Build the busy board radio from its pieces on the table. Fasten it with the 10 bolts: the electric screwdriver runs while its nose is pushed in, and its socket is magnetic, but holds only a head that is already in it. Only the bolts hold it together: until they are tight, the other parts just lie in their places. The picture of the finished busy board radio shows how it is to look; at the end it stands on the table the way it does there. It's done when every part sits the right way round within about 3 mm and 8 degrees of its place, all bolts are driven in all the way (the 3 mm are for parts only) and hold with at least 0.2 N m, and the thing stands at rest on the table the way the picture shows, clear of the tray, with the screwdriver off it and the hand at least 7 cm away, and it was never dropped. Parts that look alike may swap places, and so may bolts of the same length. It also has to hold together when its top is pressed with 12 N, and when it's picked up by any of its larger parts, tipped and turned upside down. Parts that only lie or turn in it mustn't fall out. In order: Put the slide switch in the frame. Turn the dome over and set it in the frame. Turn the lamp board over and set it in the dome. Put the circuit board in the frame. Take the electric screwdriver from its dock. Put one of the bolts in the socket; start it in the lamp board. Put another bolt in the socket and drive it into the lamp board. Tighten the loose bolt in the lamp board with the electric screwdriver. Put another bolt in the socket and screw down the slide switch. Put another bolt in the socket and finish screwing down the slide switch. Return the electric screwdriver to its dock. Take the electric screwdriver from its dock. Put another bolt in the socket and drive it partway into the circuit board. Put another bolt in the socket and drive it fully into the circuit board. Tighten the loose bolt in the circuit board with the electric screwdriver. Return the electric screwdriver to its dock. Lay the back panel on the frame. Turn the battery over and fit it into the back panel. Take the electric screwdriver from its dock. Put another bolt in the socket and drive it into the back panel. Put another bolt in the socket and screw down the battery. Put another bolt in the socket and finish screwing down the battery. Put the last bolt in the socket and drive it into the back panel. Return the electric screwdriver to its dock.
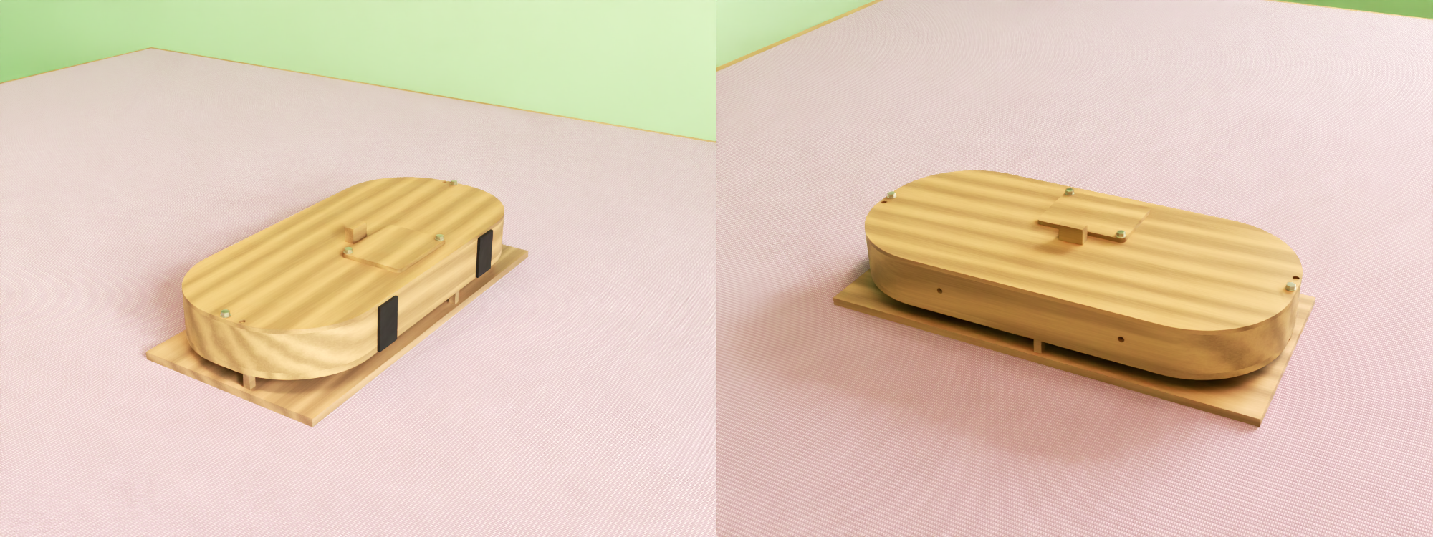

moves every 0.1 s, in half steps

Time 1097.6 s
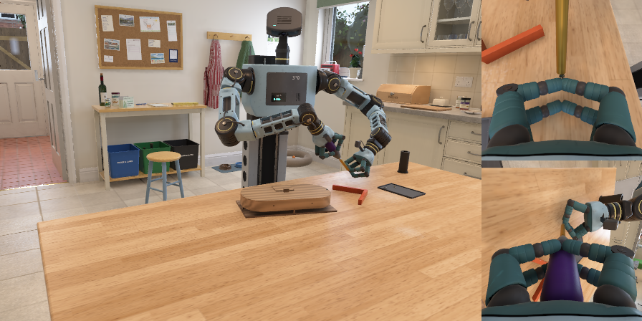C514 R596581615561572533571432518001t519492606i519508606m481514608r481487608e490560610 L618608626438570466451500587000t519504608i519496608m481494609r481506609e663544716

R499500503496496497500
R498500501476472486500
R498500501453448474500
R497498502440432467500
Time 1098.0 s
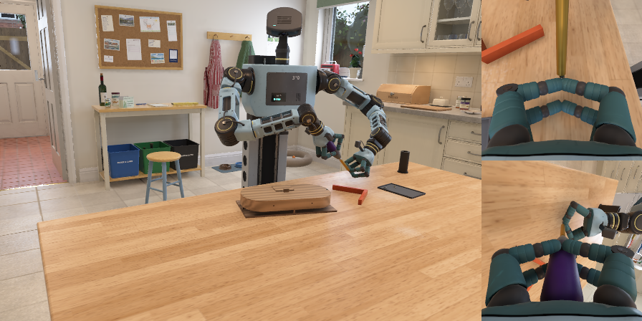C514 R596581615561572533559431542001t519492606i519508605m481514608r481487608e490560609 L618608626438570466451500587000t519504608i519496608m481494609r481506609e663544716

R497498502441434469500
R497498502460454479500
R498498501483482491500
R499498503522526511500 Li500503498
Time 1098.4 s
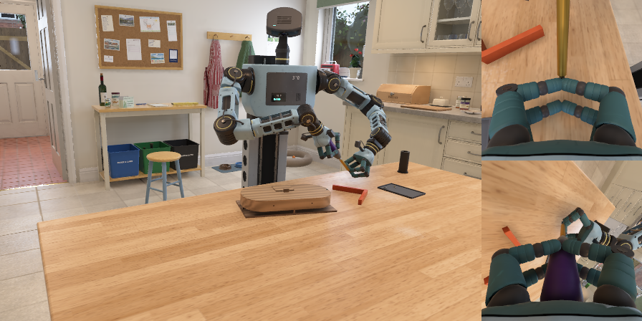C514 R596582615562572532538437567001t519492606i519508605m481514608r481487608e489559608 L618608626438570466451500587000t519504608i519495608m481494609r481506609e663544716

R499496503553562530500
R499496503576588542500e510510506 Lt500498499
R498494501586598546500 Lr500496497
R497496502586600548500t500506495 Li500504498m500505497r500495497
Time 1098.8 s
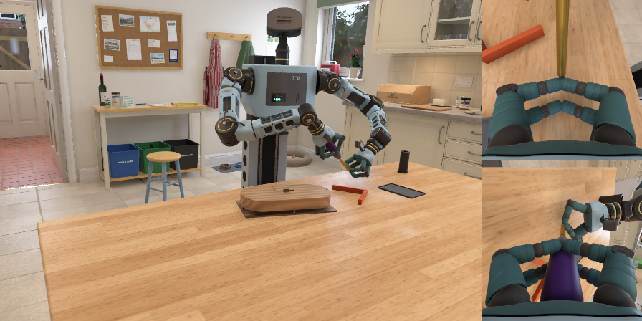C514 R596581616561572533574433508000t519492606i519508605m481514608r481487608e490560609 L618608626438570466451500587000t519504608i519495608m481494609r481506609e664544716

R497496504583594545500
R499496503559566531500
R499498503526530513500
R497500499485484490500 Lm500504497r500496497
